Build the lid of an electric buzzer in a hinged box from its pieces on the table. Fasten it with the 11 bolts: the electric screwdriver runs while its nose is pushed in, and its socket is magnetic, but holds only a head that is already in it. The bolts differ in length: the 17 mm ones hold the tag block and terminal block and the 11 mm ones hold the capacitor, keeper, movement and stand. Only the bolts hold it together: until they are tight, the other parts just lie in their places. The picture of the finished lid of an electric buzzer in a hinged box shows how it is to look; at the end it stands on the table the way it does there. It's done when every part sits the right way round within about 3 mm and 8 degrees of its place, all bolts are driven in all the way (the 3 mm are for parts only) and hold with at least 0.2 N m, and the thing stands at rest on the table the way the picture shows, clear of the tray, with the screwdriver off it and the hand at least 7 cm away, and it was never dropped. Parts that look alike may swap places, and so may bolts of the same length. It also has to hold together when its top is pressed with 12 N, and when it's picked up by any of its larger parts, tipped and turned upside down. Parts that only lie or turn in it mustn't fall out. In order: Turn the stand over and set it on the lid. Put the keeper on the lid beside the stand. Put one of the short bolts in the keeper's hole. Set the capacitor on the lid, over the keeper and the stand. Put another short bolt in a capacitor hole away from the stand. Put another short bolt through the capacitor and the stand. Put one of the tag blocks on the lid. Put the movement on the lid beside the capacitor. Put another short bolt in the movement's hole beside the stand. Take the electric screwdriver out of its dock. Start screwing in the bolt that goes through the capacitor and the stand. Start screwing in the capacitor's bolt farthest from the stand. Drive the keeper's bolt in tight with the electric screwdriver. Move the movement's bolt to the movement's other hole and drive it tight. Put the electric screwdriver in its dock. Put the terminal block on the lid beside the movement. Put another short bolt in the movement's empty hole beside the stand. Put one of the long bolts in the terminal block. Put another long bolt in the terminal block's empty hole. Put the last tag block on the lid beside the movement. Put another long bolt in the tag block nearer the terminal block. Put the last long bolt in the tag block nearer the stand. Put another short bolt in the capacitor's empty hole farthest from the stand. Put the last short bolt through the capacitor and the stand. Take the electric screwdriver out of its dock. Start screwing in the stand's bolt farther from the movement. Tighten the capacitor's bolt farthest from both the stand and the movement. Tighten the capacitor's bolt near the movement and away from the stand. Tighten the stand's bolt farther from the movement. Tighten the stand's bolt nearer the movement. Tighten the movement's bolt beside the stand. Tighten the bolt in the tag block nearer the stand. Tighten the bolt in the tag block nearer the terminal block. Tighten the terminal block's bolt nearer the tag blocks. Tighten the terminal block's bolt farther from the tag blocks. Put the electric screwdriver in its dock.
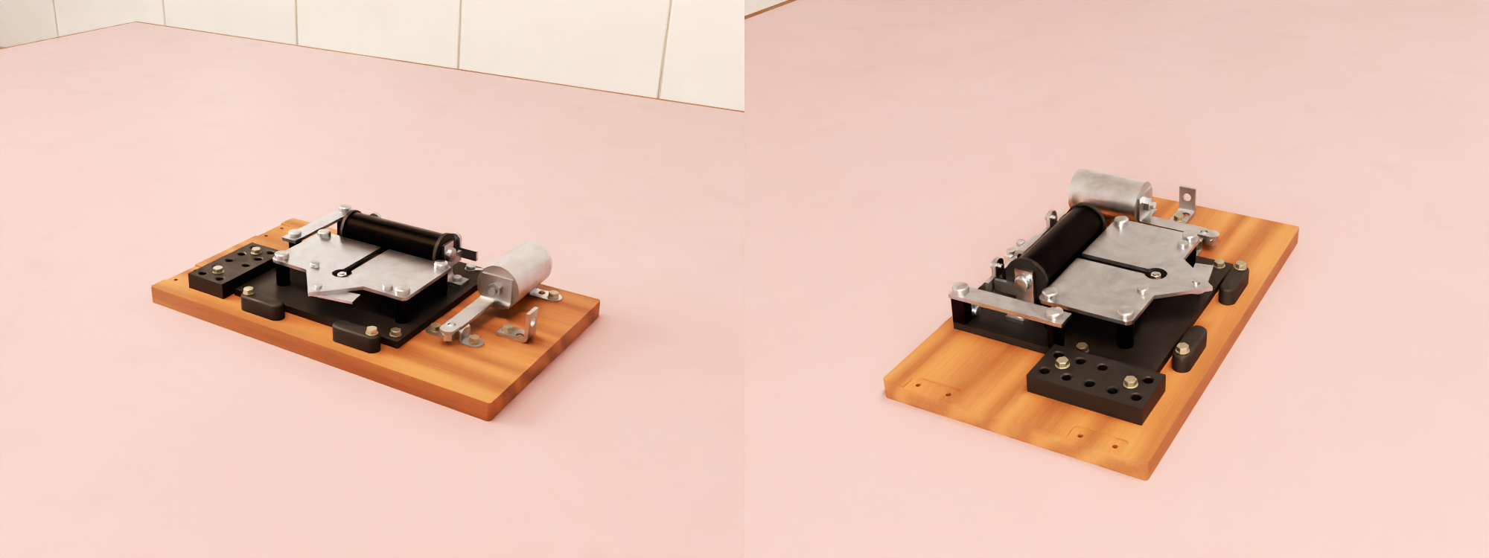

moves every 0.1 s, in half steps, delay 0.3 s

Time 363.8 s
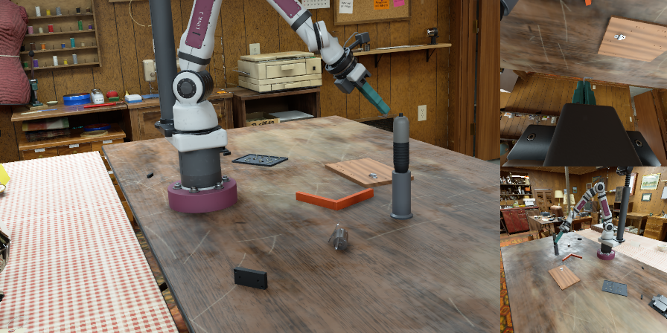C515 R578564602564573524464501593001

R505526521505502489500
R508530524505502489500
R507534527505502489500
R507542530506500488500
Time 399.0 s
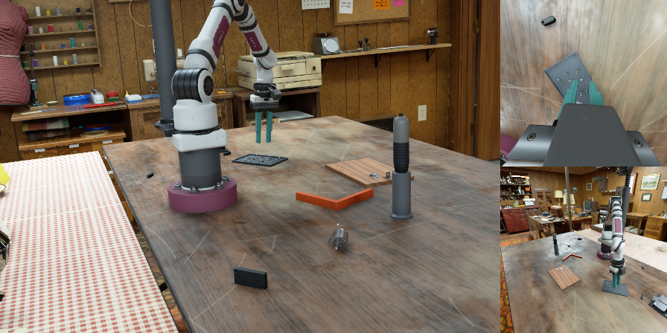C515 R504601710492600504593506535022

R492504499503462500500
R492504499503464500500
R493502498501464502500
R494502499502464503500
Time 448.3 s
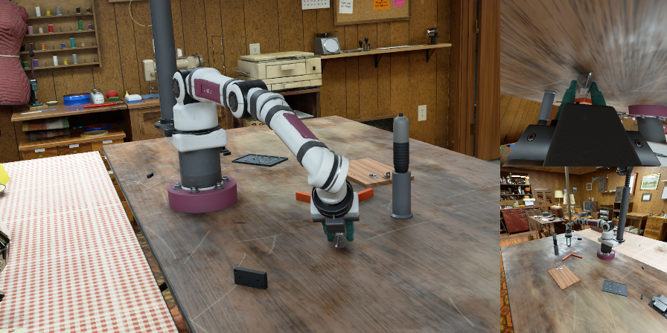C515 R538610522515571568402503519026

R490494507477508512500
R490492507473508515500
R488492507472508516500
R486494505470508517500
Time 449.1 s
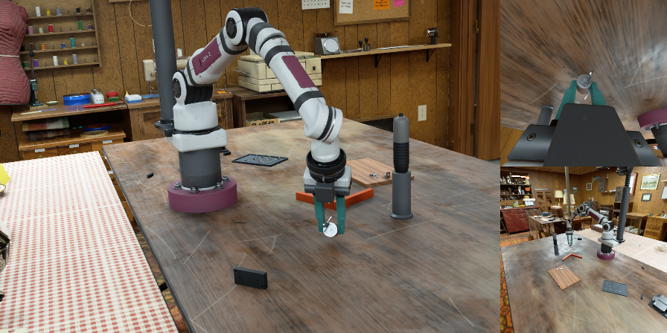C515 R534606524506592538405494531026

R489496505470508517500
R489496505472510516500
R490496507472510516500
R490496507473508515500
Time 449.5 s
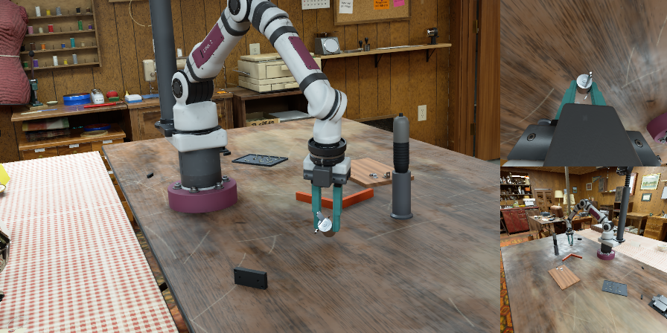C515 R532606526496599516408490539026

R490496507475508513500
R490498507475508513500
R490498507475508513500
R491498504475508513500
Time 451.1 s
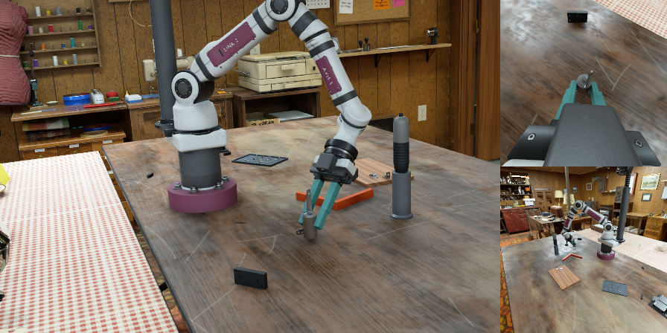C515 R524607531454572449425499567026

R500502500500500500515
R499500498500500500510
R500500500
hold
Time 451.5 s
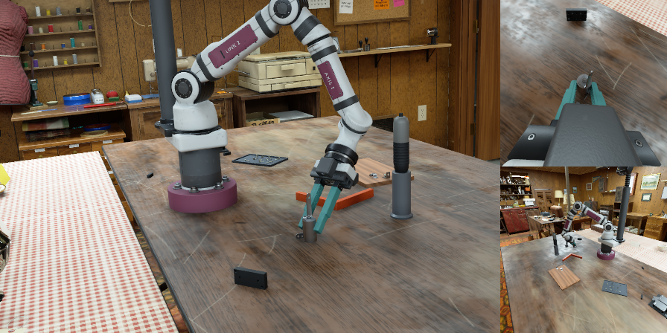C515 R524609531453572449426499567026

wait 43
R500498500
R501494502
R502488503
R506478505
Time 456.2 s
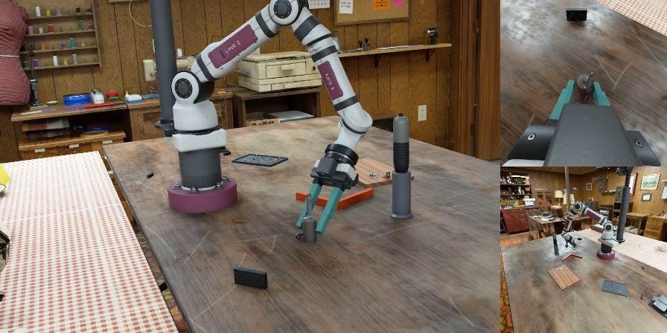C515 R524609531453572449426499567036

R510464510
R513450515
R513436521500504500500
R505418524500514500500
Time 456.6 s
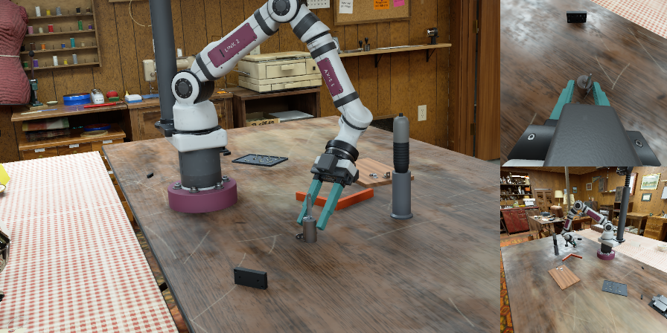C515 R525606532453572449426499567036

R497412527499522498524
R490422530498530497500
R485438531498536497500
R483450530500540497500
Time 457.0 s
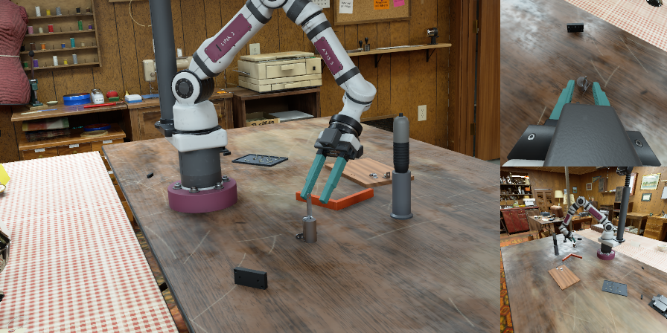C515 R527592536452572451428500570036

R483458527500540497500
R485466521499538496500
R486474518498538497500
R486478515498538497500
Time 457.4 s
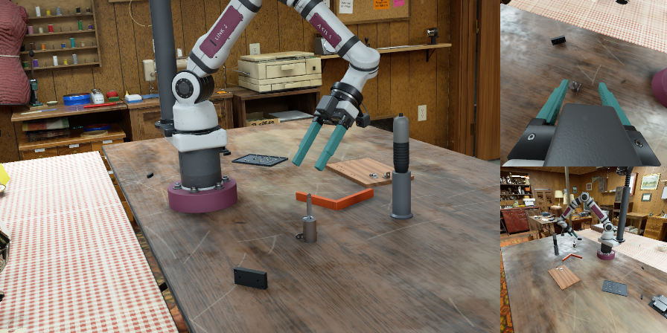C515 R525579541445574461444503583060

R488478511500538497500
R488482507500538497500
R491486504499538496500
R491488502498538497500
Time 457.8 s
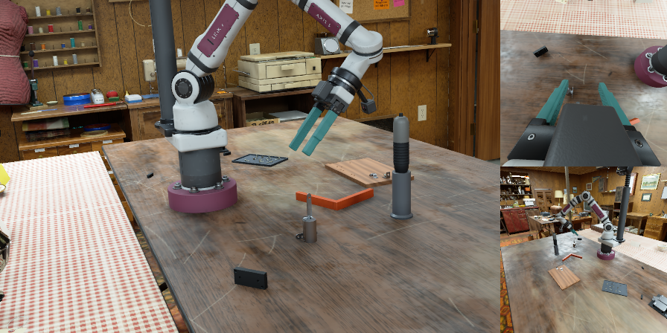C515 R521571546439576479473505596060

R493490500498538497500
R495492496499536496500
R498494494499536496500
R500498490499536496500
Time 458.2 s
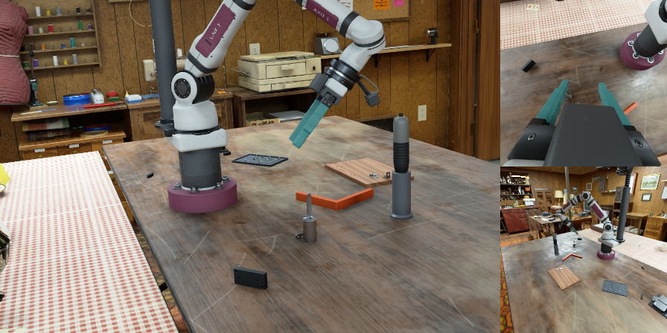C515 R519567547438578497502506600060

R501500487499536496500
R502502486498536494500
R503504483496536495500
R504506482499538496500
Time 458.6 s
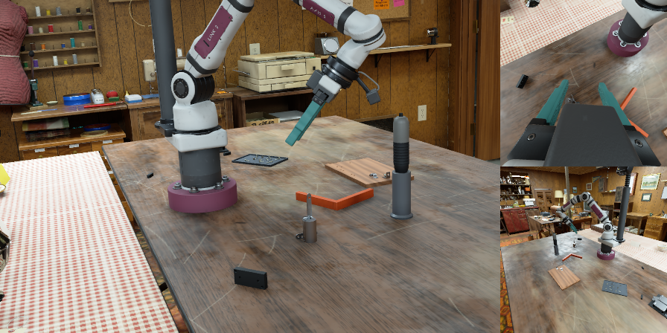C515 R518566546441580511526506596060

R506508478499536496500
R508510477498536494500
R509512476498536494500
R510516470498536494500
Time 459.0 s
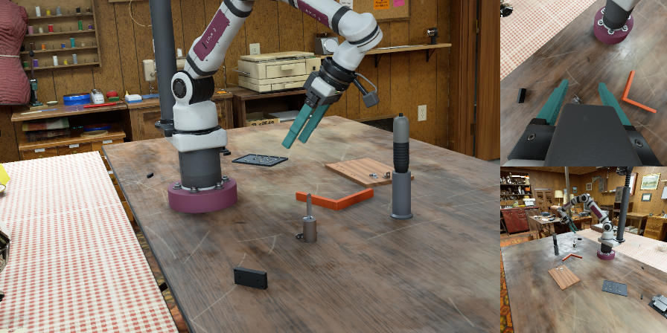C515 R519567542451582528555505583060

R511520467496536495500
R511526465496536495500
R514532462498536494500
R516540461498534494500
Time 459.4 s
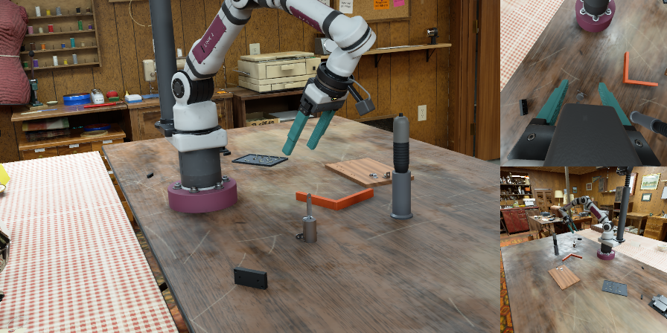C515 R520569537461584538574503567060

R516548464499530496500
R513552473498522497500
R510548483498514497500
R506534491
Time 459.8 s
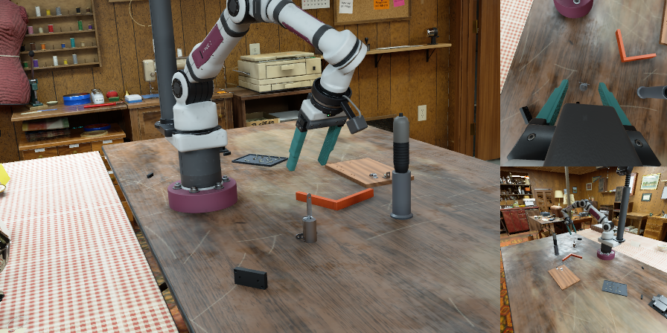C515 R523576528478586546591501542060

R504520495499502498500
R502508499
hold
hold
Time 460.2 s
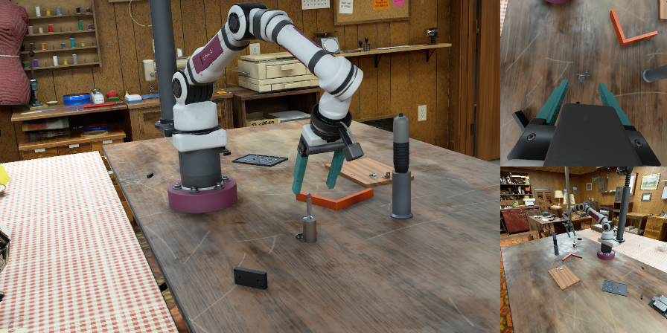C515 R525585524484586548595499531060

hold
hold
hold
hold
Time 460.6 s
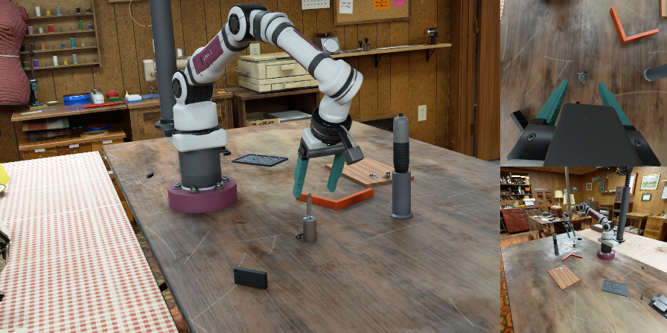C515 R525587524485586548595499531060

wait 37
R500502500500500500481
R500508503
R498516504
R499522506
R499526506
R498528504
R498530504
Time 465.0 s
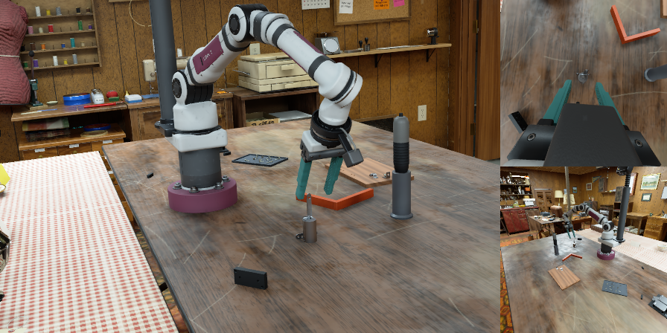C515 R525589524485586548595499531041

R499530506
R499530508
R499530508
R498532507
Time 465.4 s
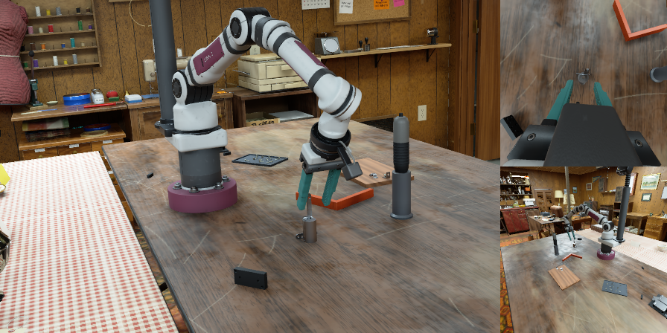C515 R525595526485586548595499531041

R498530507
R499530508
R499528508
R498524507
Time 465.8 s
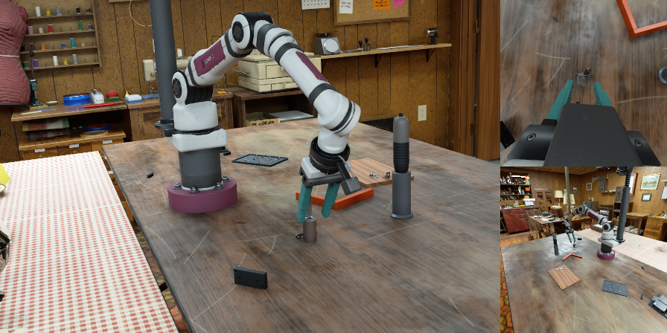C515 R524601527485586548595499531041

R498520504
R500514503
R498508501
R498504501
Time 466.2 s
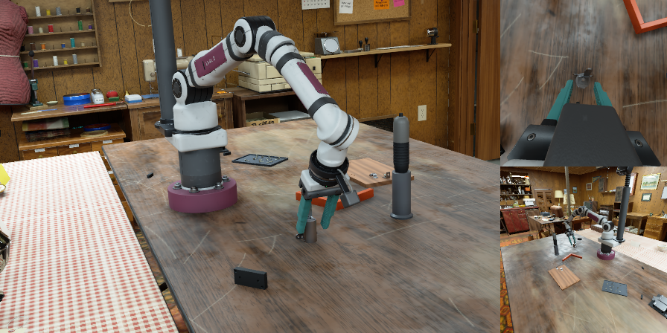C515 R524607529485586548595499531041

hold
hold
R500500500500500500478
hold
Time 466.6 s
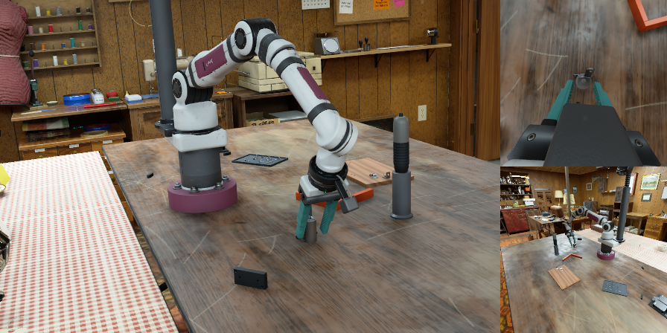C515 R524610529485586548595499531041

hold
hold
hold
hold
hold
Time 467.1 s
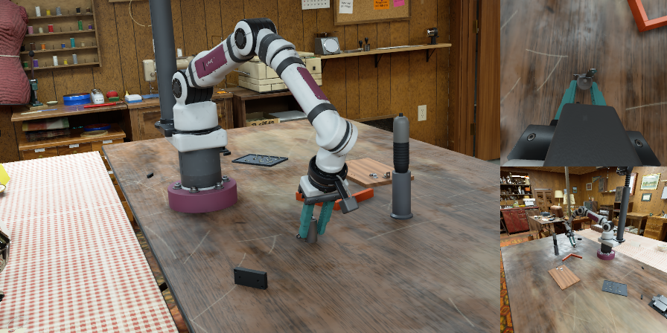C515 R523610530485586548595499531027

R499500498500500500490
hold
R500500500
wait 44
R500498500
R499494498
R500484500499498498500
R505466506498496497500
